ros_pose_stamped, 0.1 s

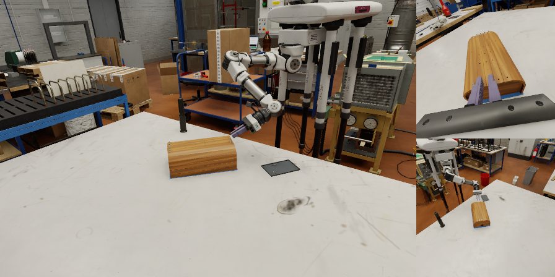R 759 148 144, 81 -35 -48, -42 -91 -4, 12. Base. Camera 1449 1051 661, -47 -77 -42, -84 54 -5
pose: {position: {x: 0.7590, y: 0.1484, z: 0.1444}, orientation: {x: 0.837, y: -0.193, z: 0.503, w: 0.095}}
gripper: {position: 0.0121}
base: {forward: 0.0000, left: 0.0000, turn_left: 0.000}

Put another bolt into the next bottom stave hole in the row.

pose: {position: {x: 0.7524, y: 0.1720, z: 0.1385}, orientation: {x: 0.854, y: -0.244, z: 0.456, w: 0.052}}
